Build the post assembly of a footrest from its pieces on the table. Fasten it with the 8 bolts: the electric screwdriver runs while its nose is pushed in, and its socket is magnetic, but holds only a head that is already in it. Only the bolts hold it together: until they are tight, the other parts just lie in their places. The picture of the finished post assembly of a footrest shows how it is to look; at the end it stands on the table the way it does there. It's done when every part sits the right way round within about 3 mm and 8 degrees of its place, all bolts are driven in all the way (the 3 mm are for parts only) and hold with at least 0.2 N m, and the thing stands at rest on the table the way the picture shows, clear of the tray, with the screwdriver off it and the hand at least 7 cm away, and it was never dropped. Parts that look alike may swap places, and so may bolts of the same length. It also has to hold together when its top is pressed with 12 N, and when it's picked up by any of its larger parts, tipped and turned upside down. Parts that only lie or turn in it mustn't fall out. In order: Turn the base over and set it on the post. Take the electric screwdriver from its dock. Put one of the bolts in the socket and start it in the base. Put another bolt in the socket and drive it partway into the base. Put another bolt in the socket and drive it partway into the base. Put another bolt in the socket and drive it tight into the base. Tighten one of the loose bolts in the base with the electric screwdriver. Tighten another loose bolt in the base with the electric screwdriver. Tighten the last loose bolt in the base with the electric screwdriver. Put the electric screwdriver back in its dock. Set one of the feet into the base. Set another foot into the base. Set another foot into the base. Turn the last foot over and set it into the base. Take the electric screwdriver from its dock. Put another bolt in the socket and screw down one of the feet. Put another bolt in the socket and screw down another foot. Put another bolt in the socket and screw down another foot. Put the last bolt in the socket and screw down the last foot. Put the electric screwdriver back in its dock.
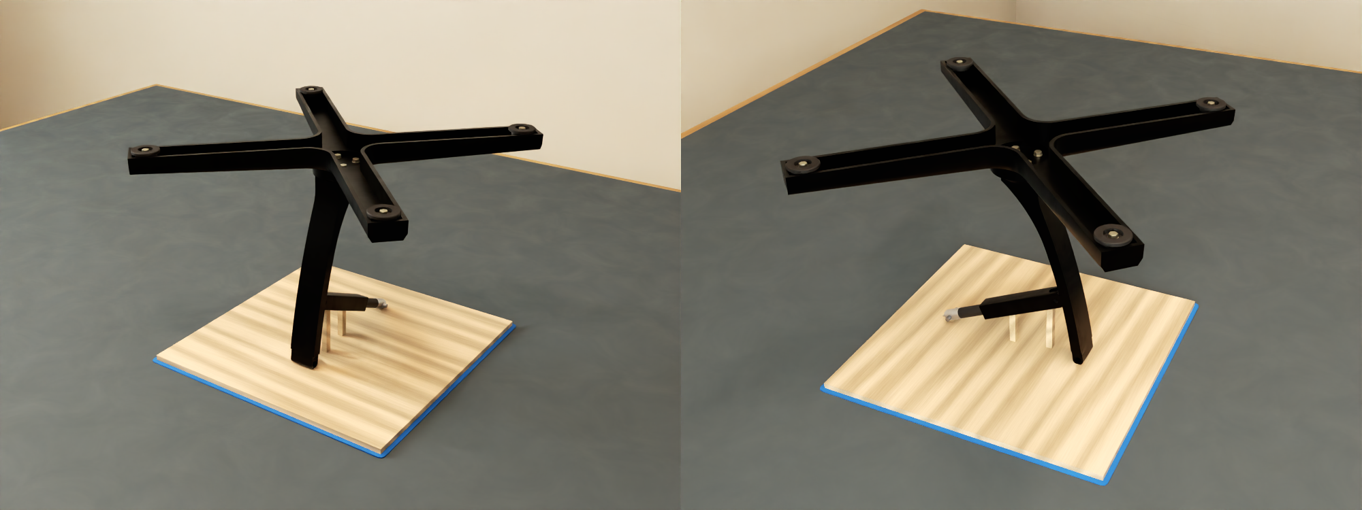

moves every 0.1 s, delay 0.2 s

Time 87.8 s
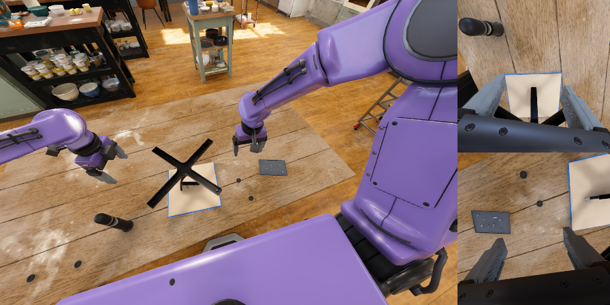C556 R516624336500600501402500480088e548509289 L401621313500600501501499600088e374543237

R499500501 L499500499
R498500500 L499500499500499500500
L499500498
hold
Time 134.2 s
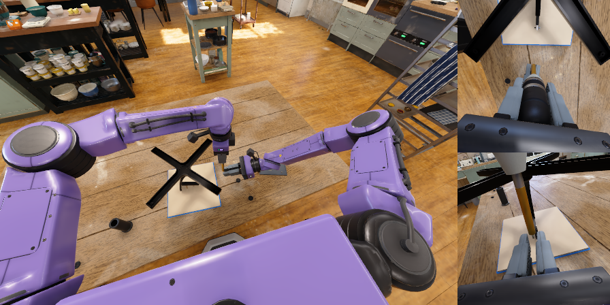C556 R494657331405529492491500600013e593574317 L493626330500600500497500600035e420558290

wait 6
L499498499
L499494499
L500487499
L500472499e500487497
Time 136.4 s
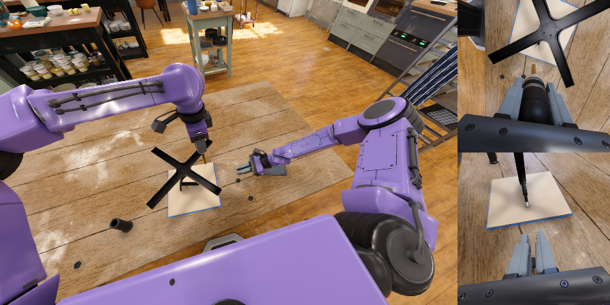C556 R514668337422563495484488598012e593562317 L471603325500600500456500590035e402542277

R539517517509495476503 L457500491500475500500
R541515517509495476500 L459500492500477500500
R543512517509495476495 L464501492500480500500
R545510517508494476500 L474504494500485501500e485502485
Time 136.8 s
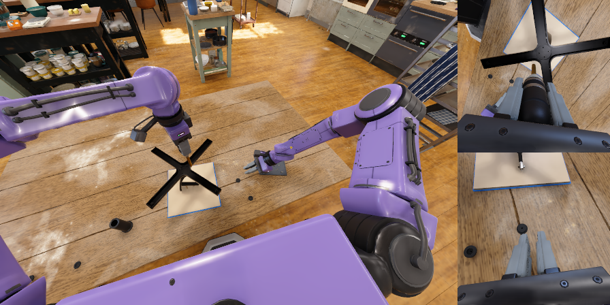C556 R524674342439579498476483596015e586555319 L459603322500600501436500577035e393540269

R546508517508494476500 L485507496
R548505518507493475500 L492507498499495501500
R549503518506493475500 L497505499
R550500518506493475500
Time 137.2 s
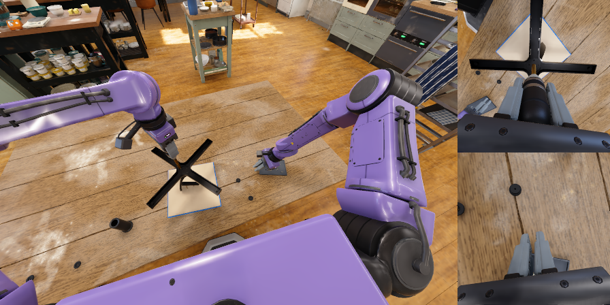C556 R540677347464593503464483592010e575548320 L451604321499600500424499565035e389541265

R550498516506493476500
R551494515505493476500 L500499499
R551492515504493475500
R548495516504493476500
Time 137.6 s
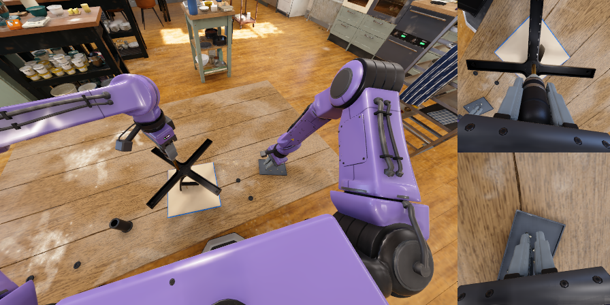C556 R554677352486599507454487588010e562544321 L451605321499600500424499564035e389541265

R544503515503494477500
R534512511502495483500
R521520506501497489500
R510520502
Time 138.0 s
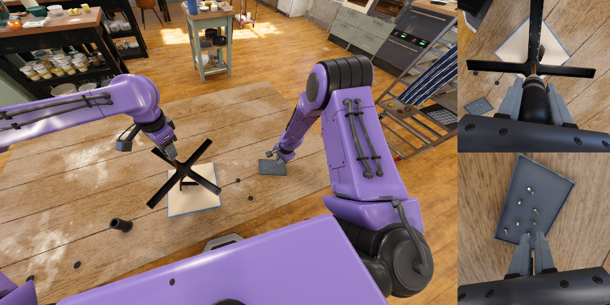C556 R571677358513598511445498584010e549546321 L451605321499600500424499565035e389541265

R503517500
R501511499
hold
hold
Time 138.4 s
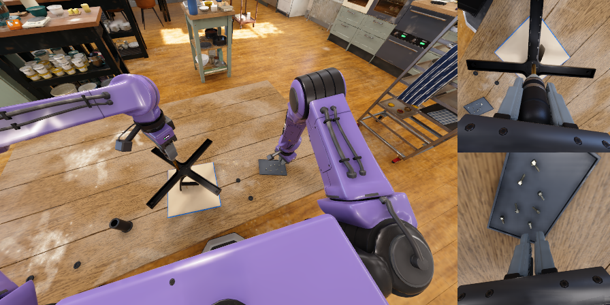C556 R573682358517598512444500583010e546552323 L451605321499600500424499565035e389541265

hold
hold
hold
hold
hold
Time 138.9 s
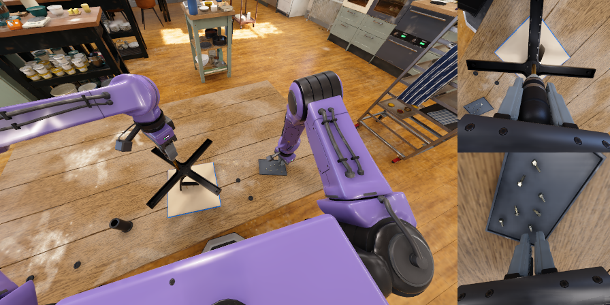C556 R573683358518598512444500583010e546553323 L451605321499600500424499565035e389541265

hold
hold
hold
hold
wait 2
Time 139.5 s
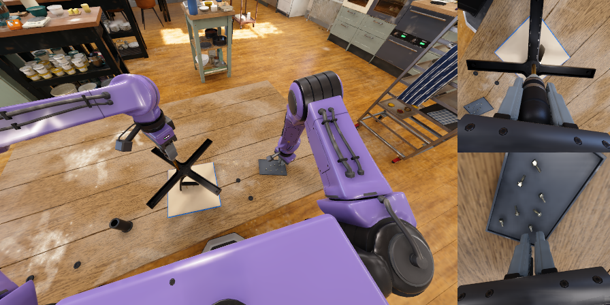C556 R573683358518598512444500583010e546553323 L451605321499600500424499565035e389541265

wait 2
L501501500
L502503501
L503505501
L503506501
L503506501
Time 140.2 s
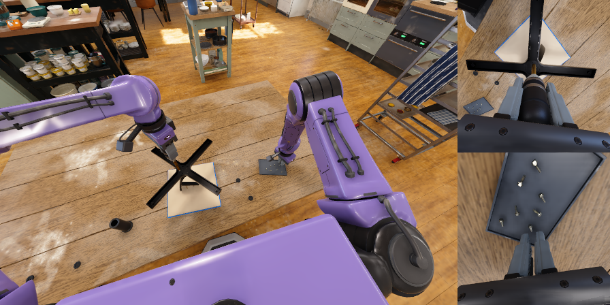C556 R573683358518598512444500583010e546553323 L451606321499600500424500565035e389541265

L502507500
L502507500
L501507500
L501506500
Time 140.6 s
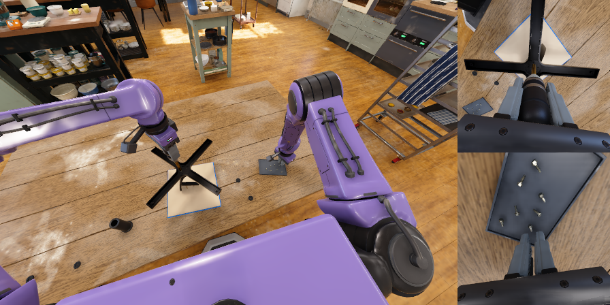C556 R573683358518598512444500583010e546553323 L452609321499600500424499565035e390542266

L500505500
hold
hold
hold
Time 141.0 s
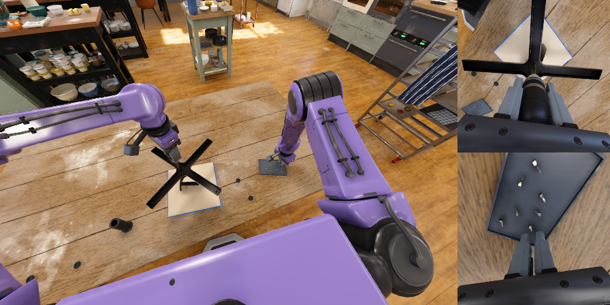C556 R573683358518598512444500583010e546553323 L452611321499600500424499565035e390543267

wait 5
L501500500
L501501500
L500503500
L500503500
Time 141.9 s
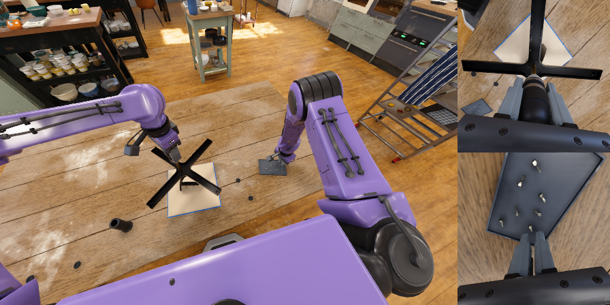C556 R573683358518598512444500583010e546553323 L452611321499600500424499565035e390543267

L499503500
L500503500
L500499500
hold
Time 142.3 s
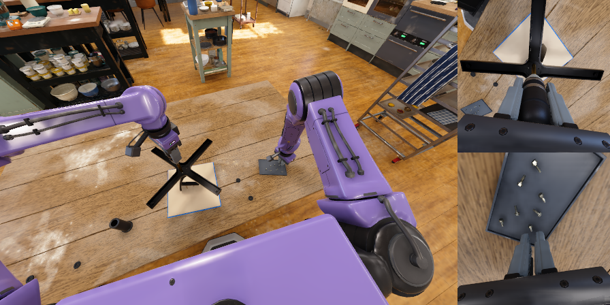C556 R573683358518598512444500583010e546553323 L452612322499600500424500565035e390543267

L500499500
hold
hold
hold
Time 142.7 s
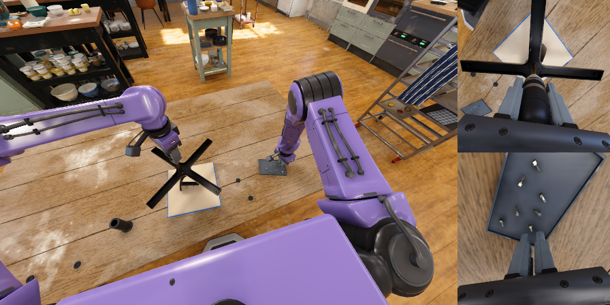C556 R573683358518598512444500583010e546553323 L452612321499600500424500565035e390543267

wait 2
L499498499
L498497497
L498498497
L499500498
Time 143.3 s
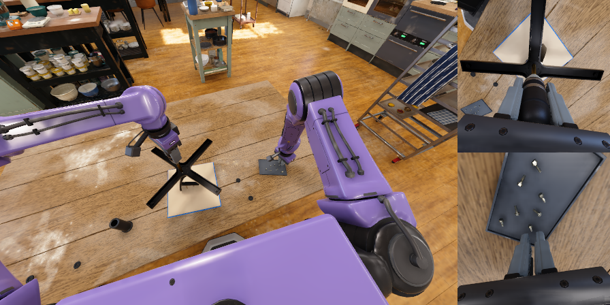C556 R573683358518598512444500583010e546553323 L452612321499600500424499565035e390543267

L500503499
L500504500
L500504500
L500505500
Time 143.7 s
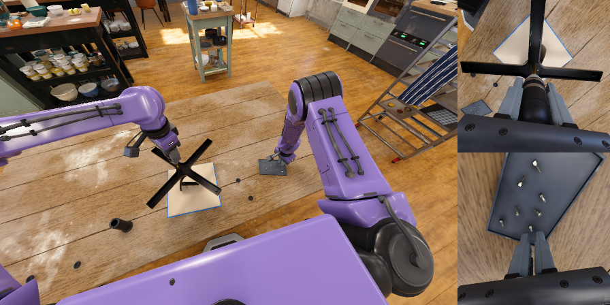C556 R573683358518598512444500583010e546553323 L452612321499600500424499565035e389543267

L500506500
L500499500
hold
hold
